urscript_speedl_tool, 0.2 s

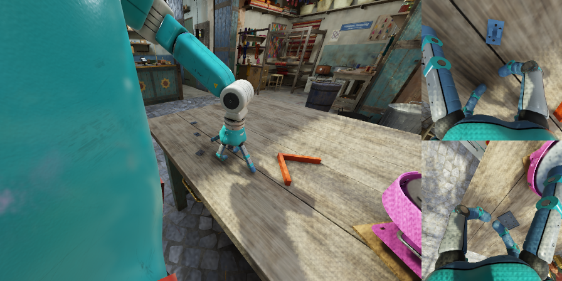R 371 37 -136, 0 100 -1, 91 0 42, 8, tips 0 -11 111, 96 0 109, 0 11 111, -96 0 108. L 68 303 393, 1 99 14, 77 -9 63, 32, tips 0 23 111, 96 0 109, 0 -23 111, -96 0 109. Base. Head 60 32. Camera 315, 0 52 85, 100 0 0

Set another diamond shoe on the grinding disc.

speedl(in_tool([0.000, 0.000, 0.000, 0.00, 0.00, 0.00]), a=5) # right
rq_move(240) # right
set_thumb([0.000, 0.000, 0.000]) # right
set_index([0.000, 0.000, 0.000]) # right
set_middle([0.000, 0.000, 0.000]) # right
set_ring([0.000, 0.000, 0.000]) # right
speedl(in_tool([0.007, 0.008, 0.001, 0.01, -0.02, -0.09]), a=5) # left
rq_move(190) # left
set_thumb([0.000, 0.000, 0.000]) # left
set_index([0.000, 0.000, 0.000]) # left
set_middle([0.000, 0.000, 0.000]) # left
set_ring([0.000, 0.000, 0.000]) # left
set_base([0.000, 0.000, 0.00])
set_head([0.00, 0.00])
